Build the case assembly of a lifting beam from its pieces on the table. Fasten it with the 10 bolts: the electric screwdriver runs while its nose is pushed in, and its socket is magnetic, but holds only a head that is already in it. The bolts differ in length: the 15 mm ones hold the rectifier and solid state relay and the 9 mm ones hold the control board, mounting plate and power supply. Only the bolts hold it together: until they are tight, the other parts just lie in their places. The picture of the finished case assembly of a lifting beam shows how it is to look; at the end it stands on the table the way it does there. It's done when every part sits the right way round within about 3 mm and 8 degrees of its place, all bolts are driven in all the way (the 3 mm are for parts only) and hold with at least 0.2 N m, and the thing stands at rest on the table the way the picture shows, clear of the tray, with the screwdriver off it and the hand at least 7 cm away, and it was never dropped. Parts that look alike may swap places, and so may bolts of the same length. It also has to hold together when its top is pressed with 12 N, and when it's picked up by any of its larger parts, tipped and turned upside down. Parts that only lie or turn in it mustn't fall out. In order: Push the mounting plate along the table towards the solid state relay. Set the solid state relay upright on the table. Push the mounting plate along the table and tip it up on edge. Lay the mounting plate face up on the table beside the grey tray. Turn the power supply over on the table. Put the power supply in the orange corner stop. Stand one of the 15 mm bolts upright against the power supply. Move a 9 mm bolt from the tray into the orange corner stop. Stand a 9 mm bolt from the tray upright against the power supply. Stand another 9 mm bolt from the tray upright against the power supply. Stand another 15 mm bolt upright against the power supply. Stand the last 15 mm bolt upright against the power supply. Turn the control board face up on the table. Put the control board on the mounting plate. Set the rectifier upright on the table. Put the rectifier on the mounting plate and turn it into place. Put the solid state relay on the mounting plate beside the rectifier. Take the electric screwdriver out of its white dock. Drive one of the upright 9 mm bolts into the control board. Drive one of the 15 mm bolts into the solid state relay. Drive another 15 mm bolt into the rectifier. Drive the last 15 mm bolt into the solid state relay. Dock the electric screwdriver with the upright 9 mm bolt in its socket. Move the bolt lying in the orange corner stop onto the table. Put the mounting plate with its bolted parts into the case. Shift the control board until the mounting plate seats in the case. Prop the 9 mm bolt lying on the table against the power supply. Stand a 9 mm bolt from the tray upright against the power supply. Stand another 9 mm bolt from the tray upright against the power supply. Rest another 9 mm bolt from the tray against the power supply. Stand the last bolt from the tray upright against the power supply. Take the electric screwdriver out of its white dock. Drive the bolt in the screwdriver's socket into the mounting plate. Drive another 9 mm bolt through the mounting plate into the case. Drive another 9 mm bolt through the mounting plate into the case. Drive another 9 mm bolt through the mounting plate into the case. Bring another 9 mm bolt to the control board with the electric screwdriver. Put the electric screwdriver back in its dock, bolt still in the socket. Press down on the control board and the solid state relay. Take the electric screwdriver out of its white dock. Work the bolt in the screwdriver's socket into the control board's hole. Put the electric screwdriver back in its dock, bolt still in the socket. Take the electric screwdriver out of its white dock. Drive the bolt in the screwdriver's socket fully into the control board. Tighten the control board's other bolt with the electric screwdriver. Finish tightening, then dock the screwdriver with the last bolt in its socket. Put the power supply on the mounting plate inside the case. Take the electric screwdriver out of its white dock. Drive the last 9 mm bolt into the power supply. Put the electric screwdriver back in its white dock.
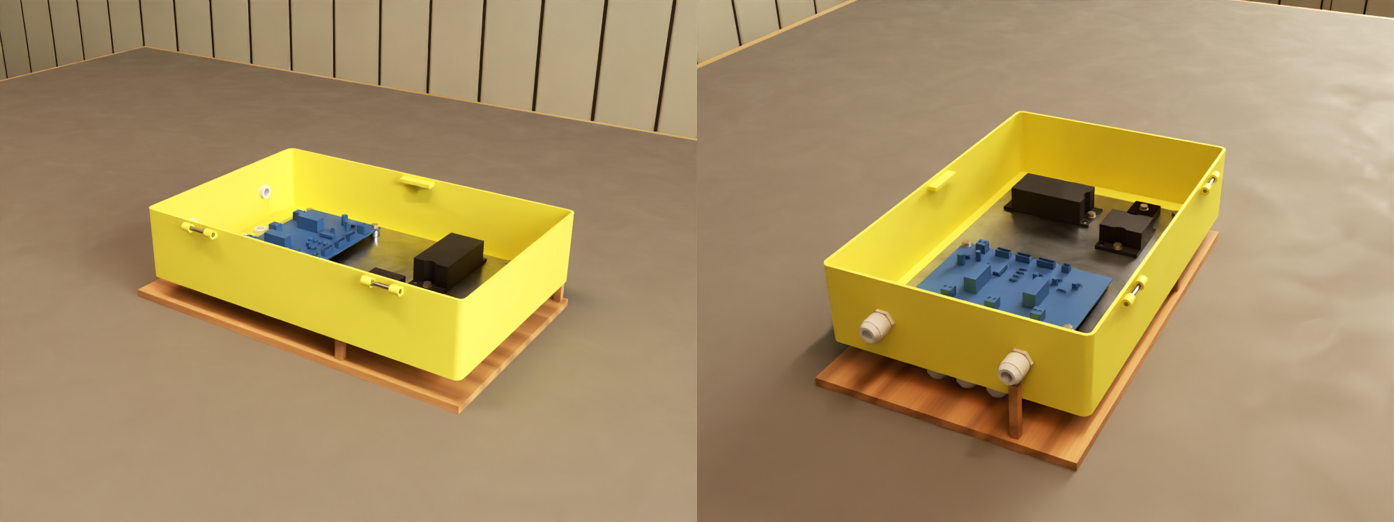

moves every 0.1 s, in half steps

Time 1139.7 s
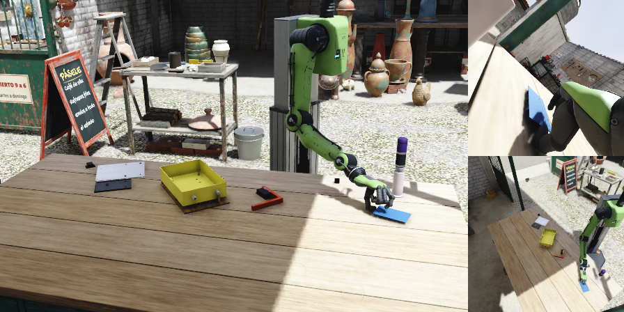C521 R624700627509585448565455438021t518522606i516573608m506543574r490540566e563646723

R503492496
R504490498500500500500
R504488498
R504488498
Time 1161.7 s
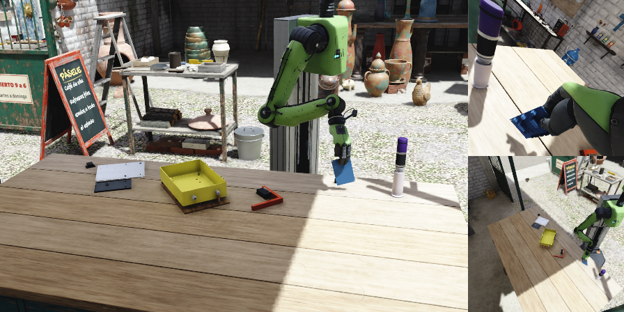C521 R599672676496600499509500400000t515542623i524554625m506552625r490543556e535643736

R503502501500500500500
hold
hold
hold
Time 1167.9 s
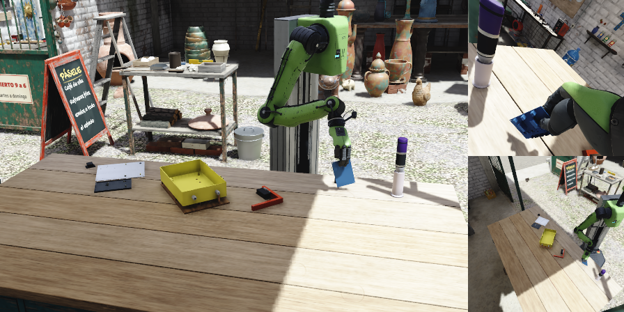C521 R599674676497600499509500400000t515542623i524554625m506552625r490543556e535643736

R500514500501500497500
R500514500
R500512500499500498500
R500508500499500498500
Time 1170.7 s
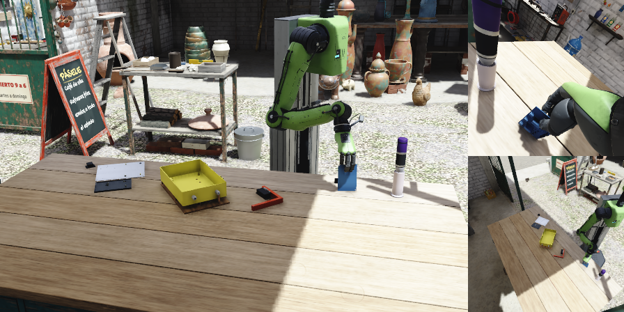C521 R605679676502600508500508400000t516540623i523556625m505554625r490543556e544647738

R500498504504502503500t500489500i500510500m500512500r500499503
R501500502504500503500t500490501i500508501m501510501r500499505
R503500501504500505500t499490501i500508501m501509501r500499505
R502500499505500506500t499491501i500507501m501508501r500499505
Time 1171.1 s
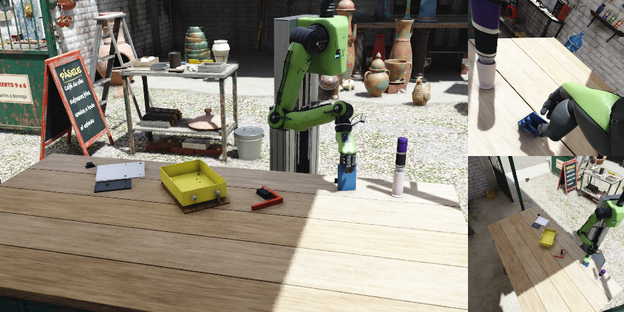C521 R605679677500599511499511401019t515530624i523564625m506564626r490542560e546648737

R501502497506500508500t500491500i500508500m500508500r500499505
R503504496508500507500t500487500i500513500m500513500
R504504489509500509500
R501506479510502511500r500500501
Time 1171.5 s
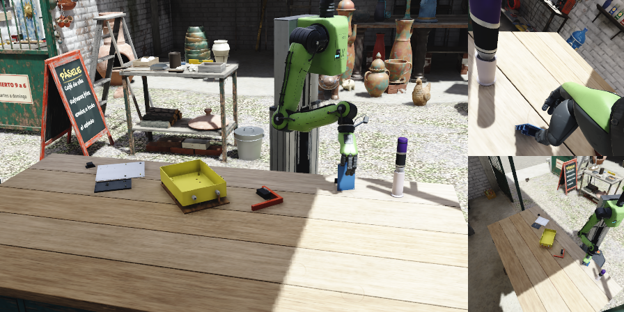C521 R605680676494598517498517401045t515517624i523577626m506577626r490540565e551648735

R502510472510502513500
R502512471512502512500t500499500
R502514471512502512500
R502514472514502511500
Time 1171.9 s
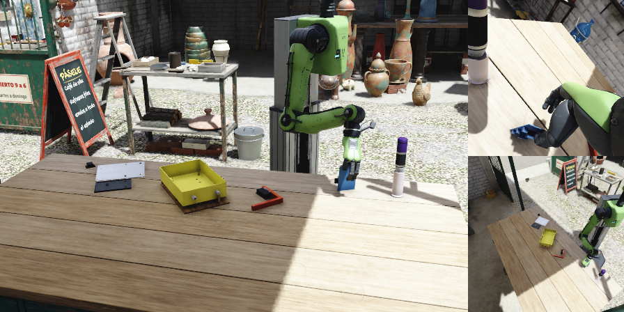C521 R605682671486596525495525403050t515515624i523579626m506579626r490540566e558648729

R502516472514504511500
R501520475513504509500
R498524477510502506500
R495528480506502504500
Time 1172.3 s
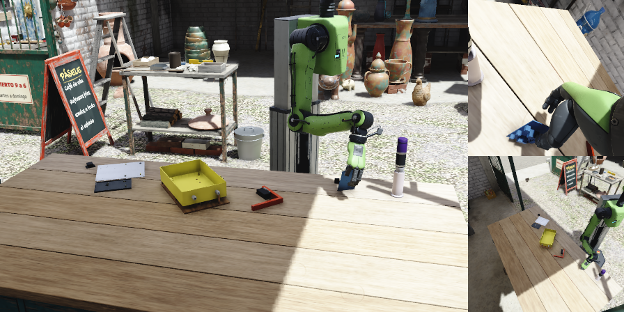C521 R606685665481592534491533406051t513513624i523579626m506579626r490540566e566646723

R492532484t503501501
R491534486500502500500
R496524486500502500500t501500500
R497522488
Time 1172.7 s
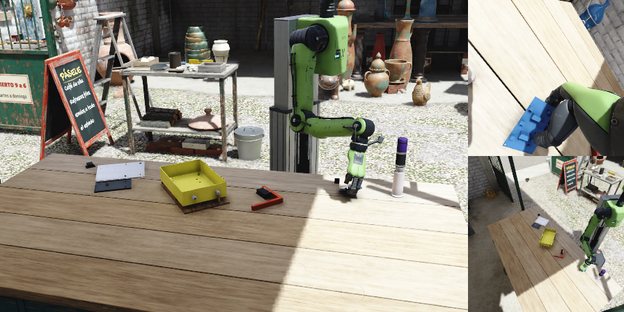C521 R606691663480591537489535407050t515514625i523579626m506579626r490540566e567646721

R499520489500502500500
R498520492502502499500
R500518496
R501514497
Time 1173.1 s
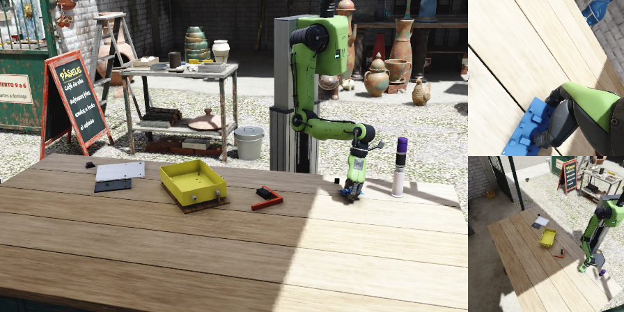C521 R605696661480590538488536408050t515514624i523579626m506579626r490540566e569646721

R501510497502500499500
R499510498
R499508498
R500506500
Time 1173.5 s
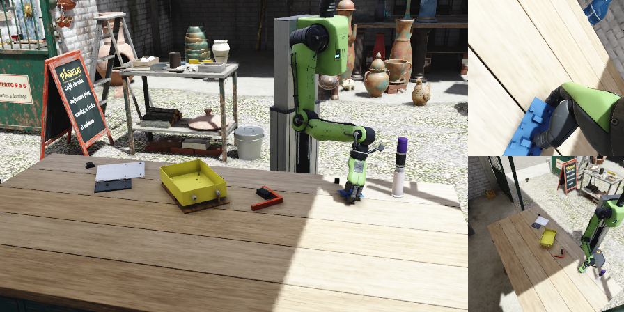C521 R606698660480590539488537408050t515514624i523579626m506579626r490540566e569645721

R500506500i501501500
hold
hold
R501504502503502501500
Ri501503500
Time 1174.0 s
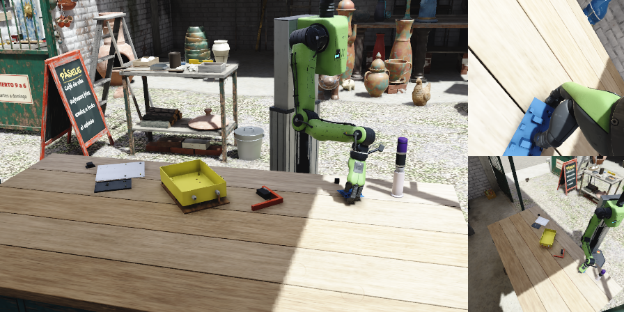C521 R605698660481590539487537408049t515514624i523577625m506579626r490540566e569645720

hold
Ri501504500
hold
R500504500
R500504496i501504501
R499504489i501505501
R499504485
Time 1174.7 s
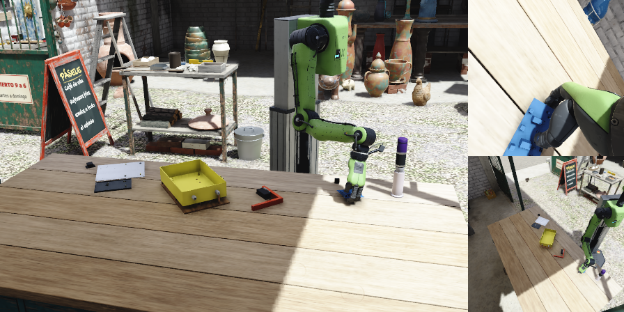C521 R605698659480590539487537408049t515514624i524576625m506579626r490540566e570645719

R499504485500500500500i501507501
R499504485i501508501
R499504485i501510501
R499504483
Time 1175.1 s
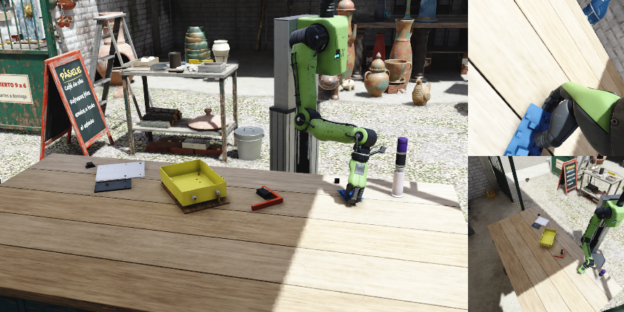C521 R606698656480590539487537408048t515514624i523575625m506579626r490540566e571644718

R497504484i501511500
R497504484501500502500i502512500
R497504484i502512500
R497502484i501512500
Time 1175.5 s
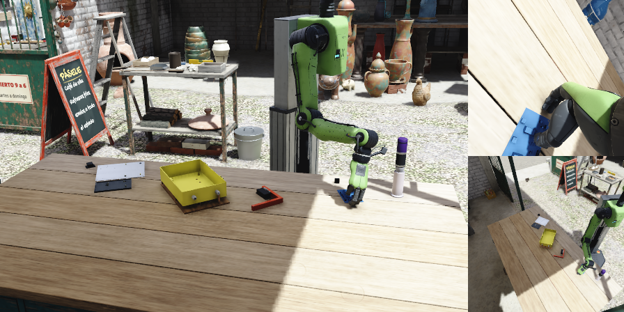C521 R606698653480590539487537408049t515514624i524577625m506579626r490540566e573643715

R498500486i501512500
R498498486i501511500
R498490487
R498482492498500501500
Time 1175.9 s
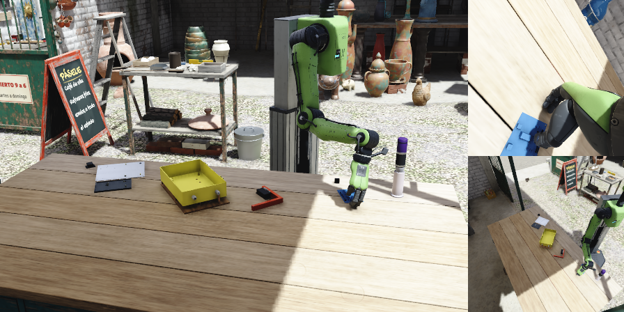C521 R605697651479590539487537408054t515514624i525587625m506579626r490540566e573641713

R499470498i500499500
R499460507499500503500i499492500
R502456513i499491500
R501460517
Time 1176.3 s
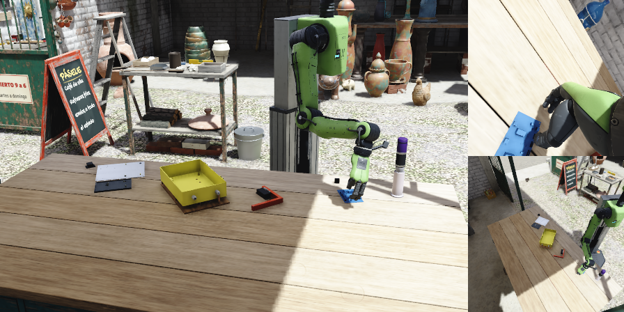C521 R605689651478590538486536408052t516514624i524582625m506579626r490540566e572641713

R502476513t499500500
R500490504
hold
R500500500
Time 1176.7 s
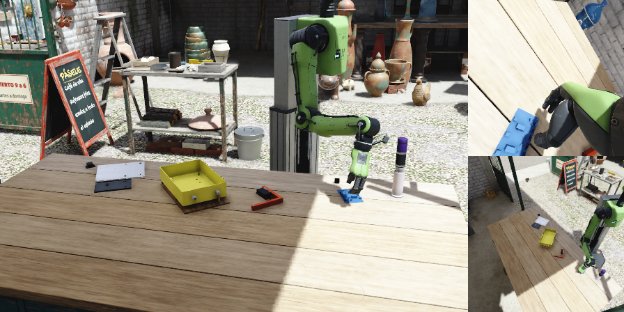C521 R605686653478590538486535408050t515514624i524580625m506579626r490540566e571641714

hold
hold
R500500500500500500500
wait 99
Rt500499500i499501500m500499499
Rt500494501i498508502m499490495
Rt500485501i495517501m499474480
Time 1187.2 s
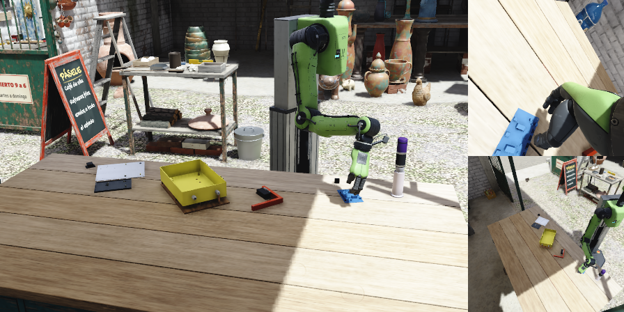C521 R605686653478590538486536408054t515510625i522585627m506572622r490540566e571641714

Rt500478499i494521499m500468462
Rt501480498i494517497m501477458
Rm501491471
Rm500499489
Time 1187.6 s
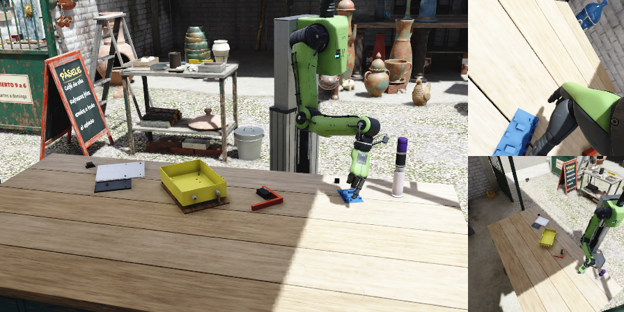C521 R605686653478590538486536408071t516488623i516605624m506544577r490540566e571641714

Rt500499500m500500496
hold
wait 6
R500496500
R500486500
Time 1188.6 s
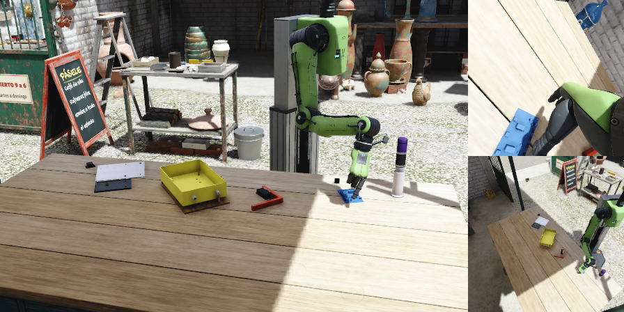C521 R605686653478590538486536408072t515488623i516606624m506544575r490540566e571641714

R494476501498502501500
R480472500495504503500
R461476501488508503500
R439482502480512505500
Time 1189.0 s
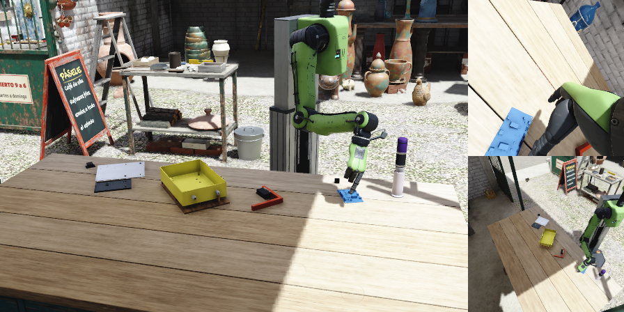C521 R601681653478591534483531407072t515488623i516606624m506544575r490540566e567641713

R422490504476514505500t500509502i500488502
R412496506471514505500t500514502i500483502
R409500510468514502500t500514501i500485501
R410502516464510499500i500496500
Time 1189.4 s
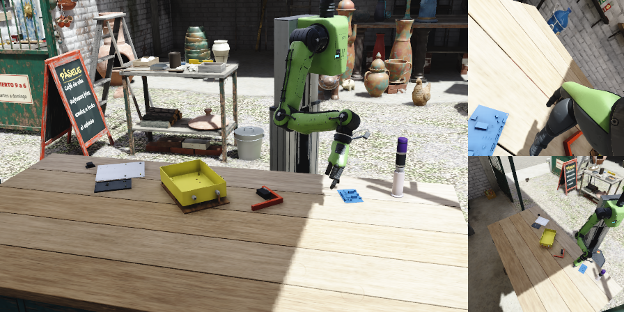C521 R584680653478596518472511405053t515499625i516590626m506544575r490540566e547640718

R419504525466504494500i499497500
R432508534471498490500
R451512541475494485500t499501498
R468512544485492483500t500503500i501490500m500500499
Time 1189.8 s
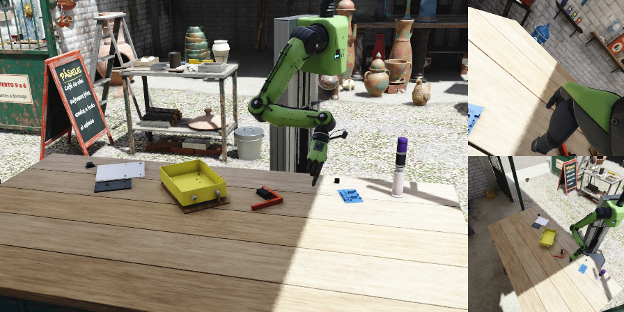C521 R570682658485599496472492404046t515504625i515587626m506544575r490540566e522630726

R484512545492492484500t501519500i502477498m500500497r500500497
R495512545497492484500t502531496i503469494
R499510536501492488500t499497499i499511500m500500501r500500501
R500506520t499485500m500500502
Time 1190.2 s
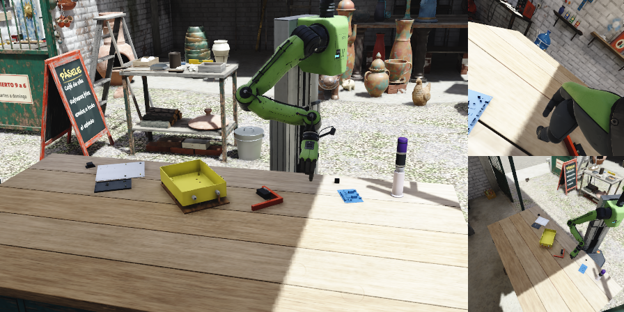C521 R568684667496600492477491403013t516526623i517564623m506544572r490540564e511620729

R503502507i498523502
R503502501500500500500
hold
hold
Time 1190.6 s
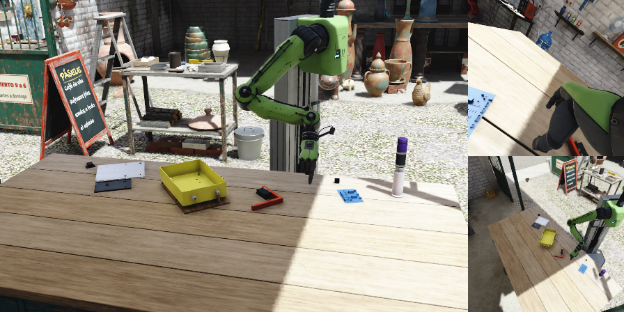C521 R568684668497600492478492403044t515506624i515587625m506544574r490541566e511620730

hold
B500500504
R513498498500498500500 B500500516
R532498494502494499500 B500500534
R555496490502488499500 B500500551
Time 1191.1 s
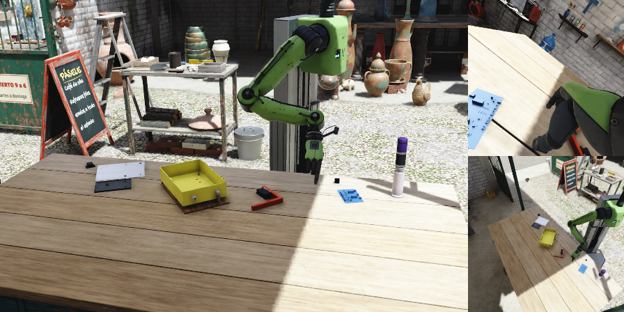C521 R577684666498600492484492402044t515506624i515587625m506544574r490541566e516623727

R566496491502484499500 B500500563
R560496496502486499500 B500500567
R538498500502492499500 B500500563
R507498501 B500500553
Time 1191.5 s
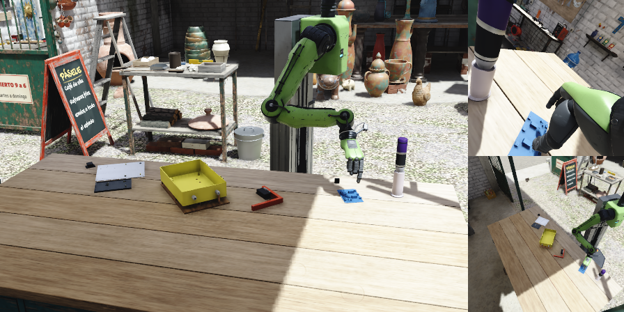C521 R613683667500600494511494401044t515506624i515587625m506544574r490541566e539632718

R479500499499504498500 B500500538
R454502495497510499500 B500500519
R438504494498514501500
R438502494498514501500
